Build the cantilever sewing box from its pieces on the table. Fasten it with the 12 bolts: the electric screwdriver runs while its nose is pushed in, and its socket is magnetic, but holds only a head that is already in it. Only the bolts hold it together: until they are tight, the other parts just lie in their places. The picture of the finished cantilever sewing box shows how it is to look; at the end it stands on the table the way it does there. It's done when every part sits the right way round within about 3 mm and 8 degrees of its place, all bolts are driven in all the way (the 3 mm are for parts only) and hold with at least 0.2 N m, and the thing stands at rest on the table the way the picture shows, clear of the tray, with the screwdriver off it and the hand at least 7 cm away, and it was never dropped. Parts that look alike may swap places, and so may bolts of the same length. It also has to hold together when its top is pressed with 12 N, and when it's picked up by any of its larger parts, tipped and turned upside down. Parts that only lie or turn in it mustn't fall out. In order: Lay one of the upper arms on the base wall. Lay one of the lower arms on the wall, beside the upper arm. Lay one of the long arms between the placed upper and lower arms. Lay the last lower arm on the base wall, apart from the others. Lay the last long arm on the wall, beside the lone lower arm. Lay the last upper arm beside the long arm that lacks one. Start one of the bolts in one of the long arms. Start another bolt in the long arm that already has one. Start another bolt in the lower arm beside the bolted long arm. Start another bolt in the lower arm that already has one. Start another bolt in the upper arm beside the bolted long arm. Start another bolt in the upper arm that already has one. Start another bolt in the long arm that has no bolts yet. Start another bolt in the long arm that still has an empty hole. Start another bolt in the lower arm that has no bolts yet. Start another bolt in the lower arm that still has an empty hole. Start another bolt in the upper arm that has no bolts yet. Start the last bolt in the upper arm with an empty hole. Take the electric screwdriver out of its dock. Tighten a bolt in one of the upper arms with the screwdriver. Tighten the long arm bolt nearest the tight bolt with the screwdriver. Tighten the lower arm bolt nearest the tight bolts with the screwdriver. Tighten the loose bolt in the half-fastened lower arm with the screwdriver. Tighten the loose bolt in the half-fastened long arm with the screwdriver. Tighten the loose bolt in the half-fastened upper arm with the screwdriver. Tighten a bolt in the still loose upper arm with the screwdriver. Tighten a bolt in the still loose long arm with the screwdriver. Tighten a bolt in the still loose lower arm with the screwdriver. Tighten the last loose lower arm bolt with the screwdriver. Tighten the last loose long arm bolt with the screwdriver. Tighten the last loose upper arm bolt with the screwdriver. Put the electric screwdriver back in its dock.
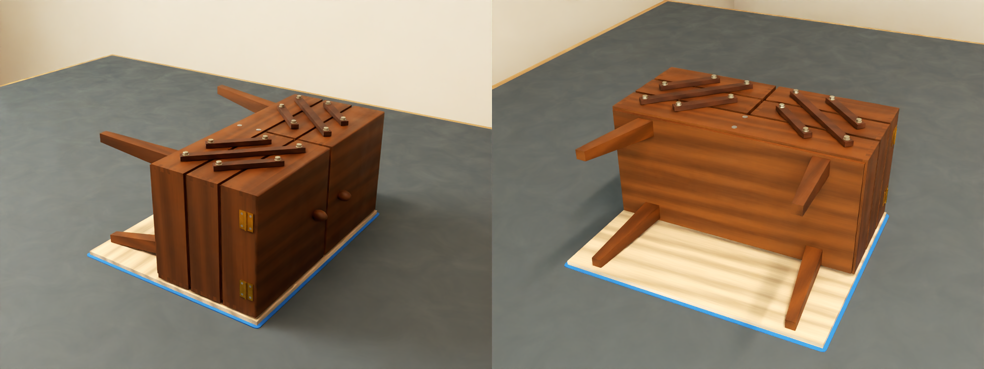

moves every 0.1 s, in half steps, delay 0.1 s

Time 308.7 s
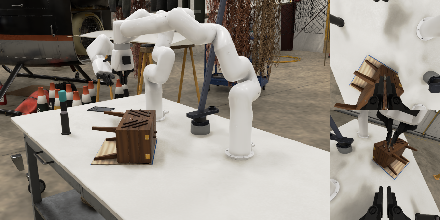C516 R426602734541556428427473438008e497523775 L451594696500600500586500551006e545533648

R429512581496462556500 L539498408
R430514580496462556500 L540500401
R432516577498462553500 L540502406500496500500
R434518578498458553500 L541512405498490499500
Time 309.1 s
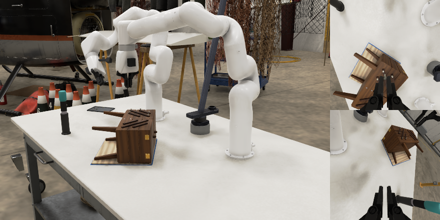C516 R411605751533569436462447424008e487521772 L459594677499600500586500551006e556525638

R440520577501456550500 L540516406498482499500
R447524581501456547500 L536534411498470499500
R454526581501456547500 L529546423500458500500
R460534586503454547500 L525556438500454500500
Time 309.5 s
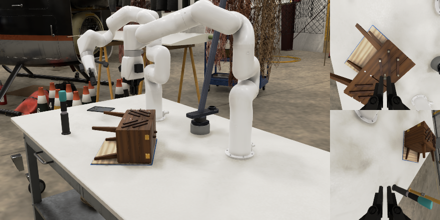C516 R399609768526579445508441419008e476521767 L467599658500600500576500565006e568521630

R466534586505452545500 L517550454500460500500
R475538585506450543500 L510544472500472500500
R480540584507450542500 L506540487500484500500
R489546586510448542500 L502530494
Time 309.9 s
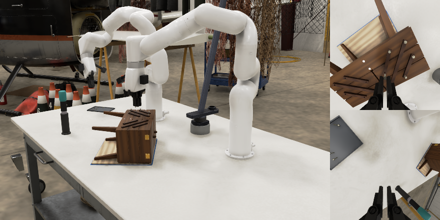C516 R392616786516588455553453429008e467522763 L470609649500600500557500582006e571521627

R493550585511446540500 L500520497
R500552585512446539500
R504556583513446534500
R507558586515446533500
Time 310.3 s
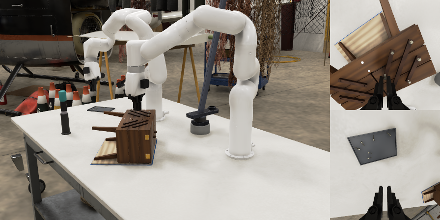C516 R391627804506594466586478455008e462524763 L470613648500600500555500583006e570521628

R506562585516446531500
R508562576516452528500
R506560559514462521500
R504556537508478512500
